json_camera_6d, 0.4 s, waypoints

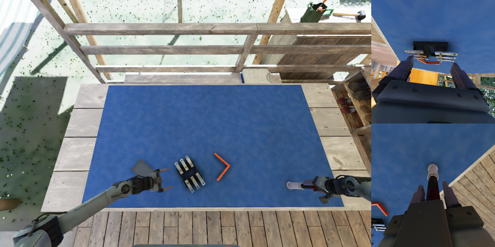R 698 349 818, 0 38 93, 78 58 -23, 48. L -104 335 897, 71 8 70, -26 -90 36, 94. Base. Head 0 68. Camera 1067, 0 -37 -93
{"right": {"position": [0.698, 0.349, 0.818], "rotation": [0.624, -0.724, 0.294, 0.781, 0.579, -0.235], "gripper": 0.048}, "left": {"position": [-0.104, 0.335, 0.897], "rotation": [-0.651, 0.437, 0.621, -0.256, -0.896, 0.362], "gripper": 0.094}, "base": [0.000, 0.000, 0.000], "head": [0.000, 1.187]}

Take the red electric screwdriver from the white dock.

{"right": {"position": [0.698, 0.349, 0.818], "rotation": [0.625, -0.724, 0.293, 0.781, 0.579, -0.235], "gripper": 0.009}, "left": {"position": [-0.104, 0.335, 0.897], "rotation": [-0.650, 0.437, 0.622, -0.256, -0.896, 0.362], "gripper": 0.094}, "base": [0.000, 0.000, 0.000], "head": [-0.001, 1.187]}
